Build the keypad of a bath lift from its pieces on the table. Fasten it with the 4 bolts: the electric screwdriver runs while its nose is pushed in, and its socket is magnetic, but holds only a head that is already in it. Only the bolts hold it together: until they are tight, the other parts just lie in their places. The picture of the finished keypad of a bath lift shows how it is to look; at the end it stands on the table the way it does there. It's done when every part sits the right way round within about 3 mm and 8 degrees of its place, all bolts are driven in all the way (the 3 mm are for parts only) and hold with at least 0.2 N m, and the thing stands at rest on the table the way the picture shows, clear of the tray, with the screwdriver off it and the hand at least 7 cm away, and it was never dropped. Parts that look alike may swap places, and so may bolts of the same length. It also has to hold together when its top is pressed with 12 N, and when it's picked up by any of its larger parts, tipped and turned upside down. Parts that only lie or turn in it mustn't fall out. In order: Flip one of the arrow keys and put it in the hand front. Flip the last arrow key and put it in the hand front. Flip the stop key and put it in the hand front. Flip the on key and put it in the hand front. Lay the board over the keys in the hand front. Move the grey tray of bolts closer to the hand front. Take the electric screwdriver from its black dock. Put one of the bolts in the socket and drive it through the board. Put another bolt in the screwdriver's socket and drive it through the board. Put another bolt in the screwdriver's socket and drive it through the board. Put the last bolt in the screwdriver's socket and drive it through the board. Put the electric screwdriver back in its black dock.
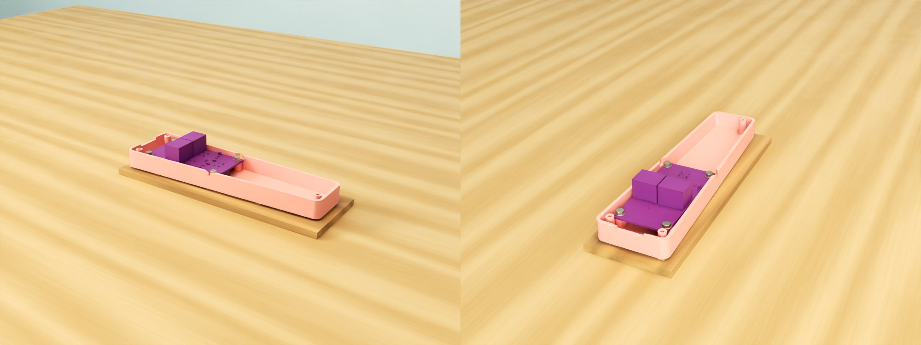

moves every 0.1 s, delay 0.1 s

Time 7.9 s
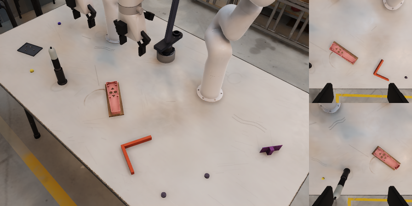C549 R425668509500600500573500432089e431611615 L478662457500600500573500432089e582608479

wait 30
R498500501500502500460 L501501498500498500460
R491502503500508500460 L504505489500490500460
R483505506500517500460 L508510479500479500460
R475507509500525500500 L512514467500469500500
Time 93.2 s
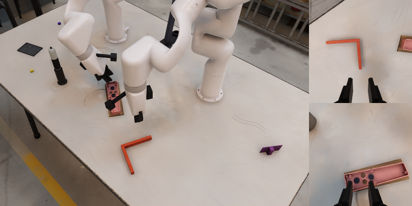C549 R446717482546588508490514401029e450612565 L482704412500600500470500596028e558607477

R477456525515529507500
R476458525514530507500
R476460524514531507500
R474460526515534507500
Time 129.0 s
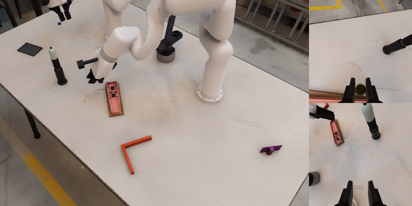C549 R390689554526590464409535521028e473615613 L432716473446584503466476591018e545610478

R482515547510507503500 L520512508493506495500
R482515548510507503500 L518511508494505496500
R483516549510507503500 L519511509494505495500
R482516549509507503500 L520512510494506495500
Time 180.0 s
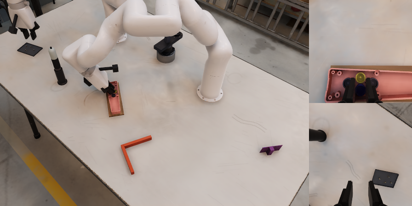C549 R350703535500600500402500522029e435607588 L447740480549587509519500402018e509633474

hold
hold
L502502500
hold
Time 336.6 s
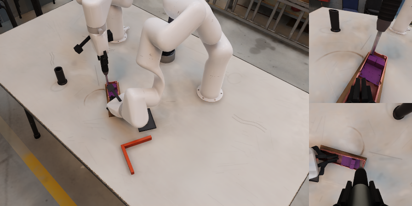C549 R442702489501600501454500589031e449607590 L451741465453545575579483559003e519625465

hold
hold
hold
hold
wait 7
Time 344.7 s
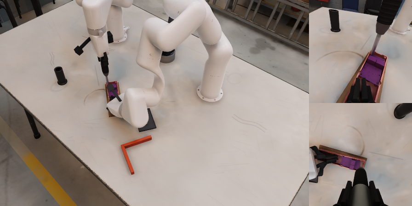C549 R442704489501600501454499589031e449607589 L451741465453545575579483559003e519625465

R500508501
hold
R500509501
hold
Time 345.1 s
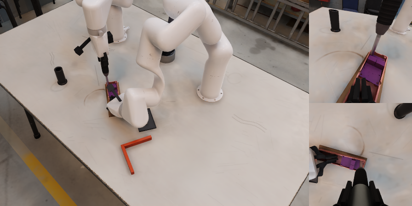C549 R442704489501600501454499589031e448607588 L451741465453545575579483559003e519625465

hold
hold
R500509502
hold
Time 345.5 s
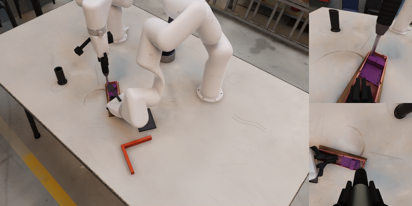C549 R442704489501600501454499589031e448607588 L451741465453545575579483559003e519625465

hold
hold
hold
hold
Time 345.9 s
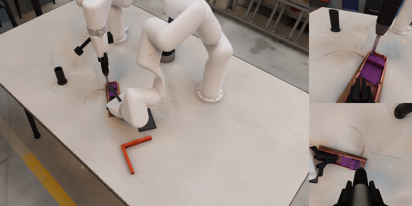C549 R442704489501600501454499589031e448607588 L451741465453545575579483559003e519625465

hold
hold
hold
hold
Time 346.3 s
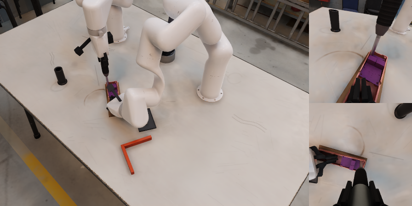C549 R442704489501600501454499589031e448607588 L451741465453545575579483559003e519625465

hold
hold
hold
hold
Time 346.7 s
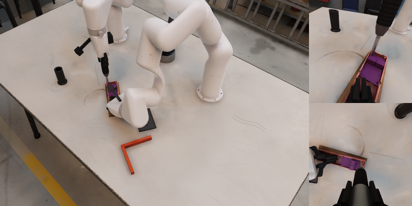C549 R442705489501600501454500589031e449607589 L451741465453545575579483559003e519625465

R501507501
R501506501
hold
hold
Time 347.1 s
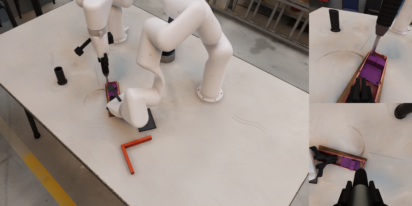C549 R442705489501600501454499589030e448607588 L451741465453545575579483559003e519625465

hold
hold
hold
hold
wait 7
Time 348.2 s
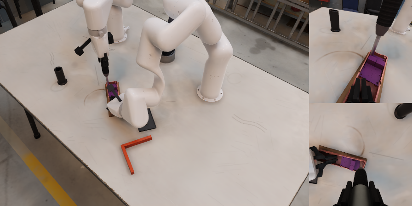C549 R442705489501600501454499589030e449607589 L451741465453545575579483559003e519625465

hold
hold
hold
hold
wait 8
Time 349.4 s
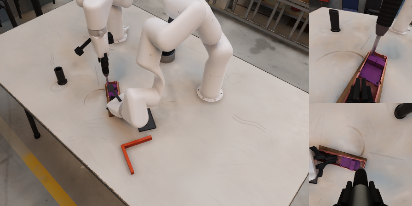C549 R442705489501600501454499589030e449607589 L451741465453545575579483559003e519625465

hold
hold
hold
hold
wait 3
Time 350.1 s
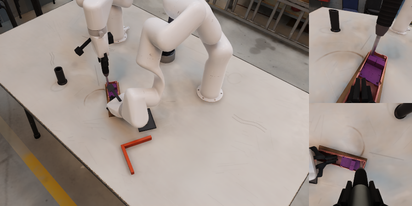C549 R442705489501600501454499589030e449607589 L451741465453545575579483559003e519625465

hold
hold
hold
hold
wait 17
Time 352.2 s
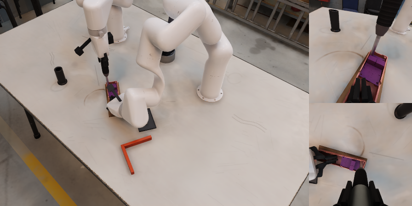C549 R442705489501600501454500589030e449607589 L451741465453545575579483559003e519625465

hold
hold
hold
hold
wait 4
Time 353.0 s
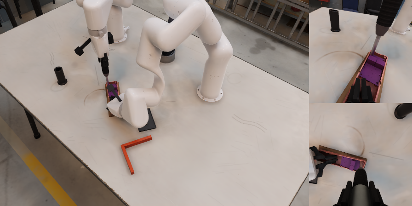C549 R442705489501600501454500589030e449607589 L451741465453545575579483559003e519625465

hold
hold
hold
hold
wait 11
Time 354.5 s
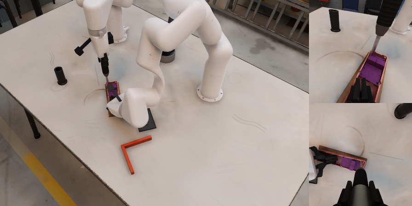C549 R442705489501600501454500589030e449607589 L451741465453545575579483559003e519625465

hold
hold
hold
hold
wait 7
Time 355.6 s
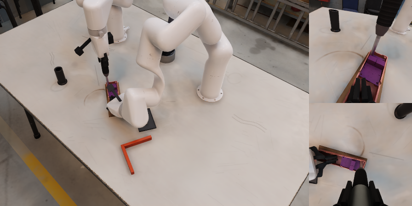C549 R442705489501600501454500589030e449607589 L451741465453545575579483559003e519625465

hold
hold
hold
hold
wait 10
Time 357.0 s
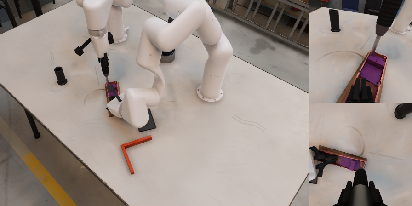C549 R442705489501600501454500589030e449607589 L451741465453545575579483559003e519625465

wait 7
R500503501
R500496501
R501486501
R501475501
R499463499
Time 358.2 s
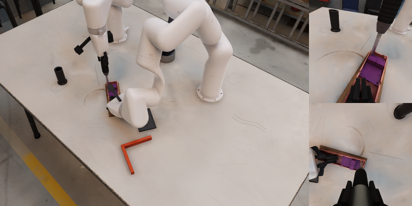C549 R442702490501600501454500589030e450607591 L451741465453545575579483559003e519625465

R494458498
R489463500 L502501500500500499505
R478470500 L504491497500500498500
R469479501 L508479493500498494500
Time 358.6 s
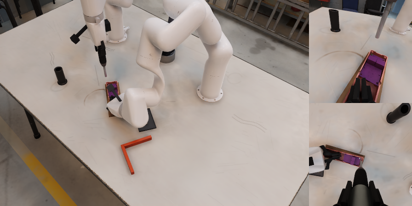C549 R440688490501600501454500589030e451607594 L451740465453545576579483559004e519625465

R463485501 L514472487500493485500
R464488499 L520477485500489475500
R462491500500500501500 L524486483500485468500
R461492501 L524495483500482466500
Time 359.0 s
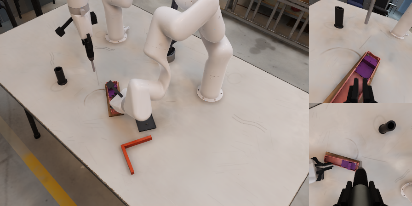C549 R426681490501600501454500589030e450607593 L456731460456555572568468566007e529617468

R463493501 L525500484499480466500
R463495501 L525500482497478467500
R466497502 L523500484495477468500
R469499502 L523502485494475469500
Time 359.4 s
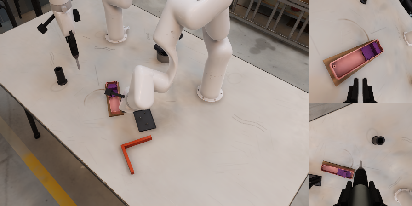C549 R410679491501600501454500589030e447607590 L467730453468574560525446580007e540612472

R473499502499500501500 L522503486493474471500
R479500501 L524504484492472472500
R483498501 L524504485491471473500
R488499501 L525505484489470475500
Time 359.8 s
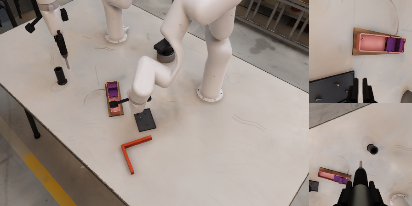C549 R399679492500600500454500589030e444607588 L476731447484589543470454584007e548609473

L524506486488471477500
R498499500 L523507485487472480500
L520509486488475483500
L517512490490480487500
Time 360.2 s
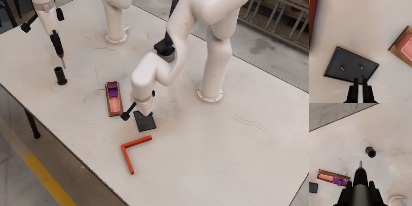C549 R395679492500600500454500589030e443607587 L487733440500597524426484566007e554608473

L510515494494489492500
L505515497497496496500
L501509499499499499500
L500503500
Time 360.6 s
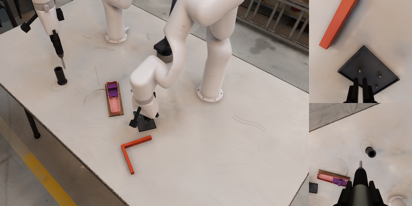C549 R395679492500600500454500589030e443607587 L491739437509598515414500551007e549609474

hold
hold
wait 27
L500502500
L500505500
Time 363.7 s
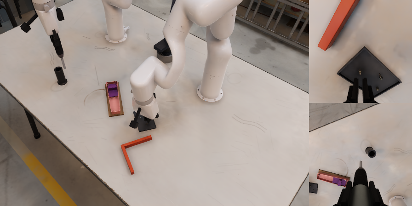C549 R395679492500600500454500589030e443607587 L491740437509598515414500551007e549609474

L500507500
L500507500
L500506500
L500505500
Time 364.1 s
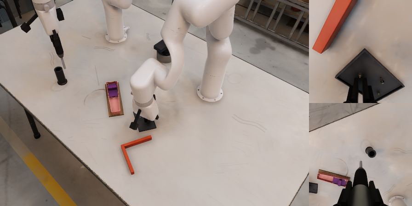C549 R395679492500600500454500589030e443607587 L491742437509598515414500551007e546610474

L500504500
L500503500
hold
L500502500500500500495
hold
